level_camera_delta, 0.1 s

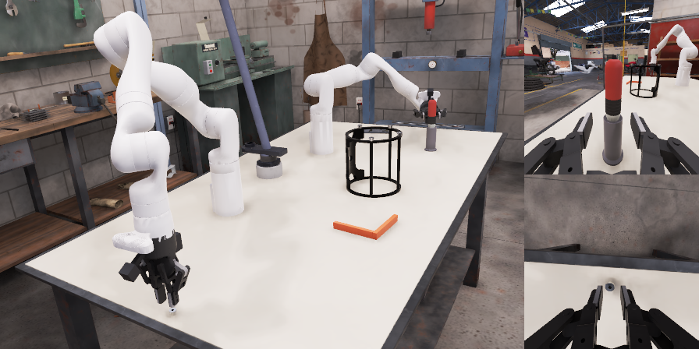R -242 533 799, 0 100 0, -87 0 49, 25. L 667 461 1846, -26 0 -97, -97 0 26, 54. Camera 588, -3 34 94, 100 8 0

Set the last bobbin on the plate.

R501504500500500500503 L500500500
